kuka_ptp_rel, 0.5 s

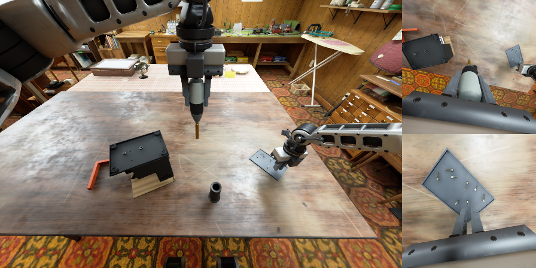R joints 87 56 -124 90 -92 53 28, 427 -341 37, 0 0 -100, 14 -99 0, 11. L joints 105 14 -82 87 -76 102 75, 423 11 375, 0 1 -100, -1 -100 -1, 37. Torso joints 449. Base. Head 0 46. Camera 121 0 564, 70 0 -72, 0 -100 0

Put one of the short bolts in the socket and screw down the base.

R: PTP_REL {A1 -2.60, A2 -1.83, A3 0.20, A4 -2.85, A5 0.15, A6 -1.95, A7 -0.53}
L: GRIP(26.9)
